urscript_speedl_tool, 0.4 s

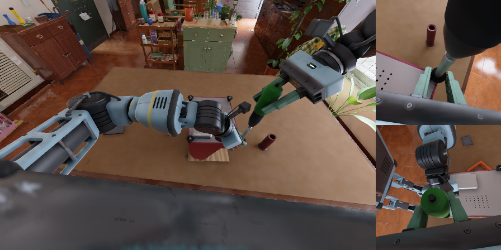R 192 221 239, -70 71 -11, -16 0 99, 37. L 196 400 239, 69 72 10, 15 0 -99, 28. Base. Camera 608, 0 79 61, 100 0 0

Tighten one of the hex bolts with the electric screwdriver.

speedl(in_tool([-0.019, 0.001, 0.017, 0.00, 0.00, 0.00]), a=5) # right
rq_move(192) # right
speedl(in_tool([0.000, 0.000, 0.000, 0.00, 0.00, 0.00]), a=5) # left
rq_move(196) # left
set_base([0.000, 0.000, 0.000])
